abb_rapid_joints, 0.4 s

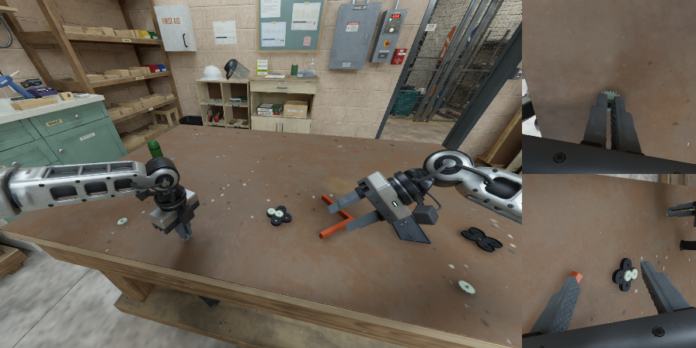R joints 63 63 -64 105 -64 67 -148, 425 -168 123, 0 71 -70, 0 70 71, 70. L joints 87 55 -101 106 -96 77 -61, 425 248 20, 0 0 -100, 92 -38 0, 7. Torso joints 317. Base. Camera 128 7 448, 82 6 -57, 8 -100 0
T_ROB_R: MoveAbsJ [63.5,63.3,-64.5,105.1,-64.0,67.0,-147.7], vmax, fine, tool0;
T_ROB_R: g_MoveTo 70.2;
T_ROB_L: MoveAbsJ [86.7,55.1,-101.4,105.9,-95.7,76.9,-60.9], vmax, fine, tool0;
T_ROB_L: g_MoveTo 6.7;
Set_torso [317.0];
Set_base [0.0,0.0,0.0];

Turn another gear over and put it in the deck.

T_ROB_L: MoveAbsJ [88.6,55.6,-100.1,106.9,-94.0,79.3,-60.8], vmax, fine, tool0;
T_ROB_L: g_MoveTo 0.5;
